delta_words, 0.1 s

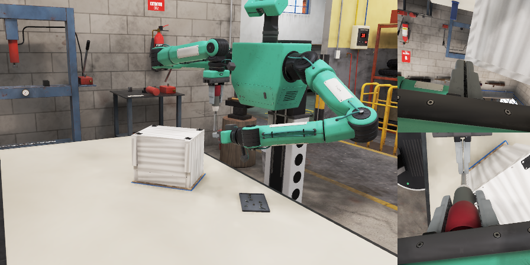R 73 223 1463, 0 100 1, -71 0 -71, 36. L 80 366 1455, -58 18 79, -80 0 -59, 2. Base. Camera 559, 0 24 97, 100 -2 0

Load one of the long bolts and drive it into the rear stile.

R down 4 away 1 close 9 L right 0 close 2 B500500500
